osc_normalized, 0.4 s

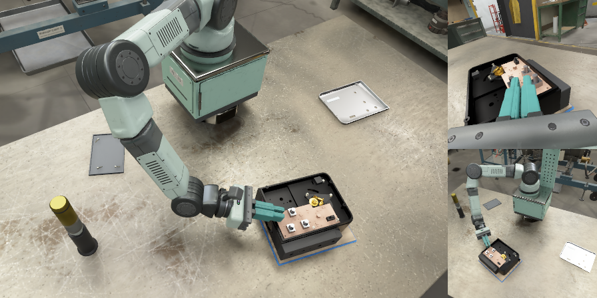R 473 -126 96, 63 76 -18, 77 -64 0, 6. Camera 662 -489 829, -46 40 -80, 57 82 8

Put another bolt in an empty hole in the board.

[0.004, 0.001, -0.014, 0.000, 0.000, 0.000, 1.00]
